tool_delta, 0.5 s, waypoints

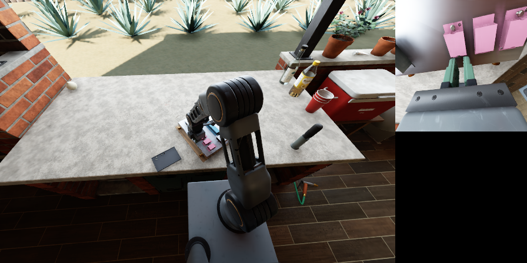R -5 655 421, 3 100 2, 59 -1 -81, 13. Base. Head -4 54. Camera 716, 0 81 59, 100 0 0

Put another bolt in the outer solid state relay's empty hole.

R500500495500500500513 B500500500 E499500
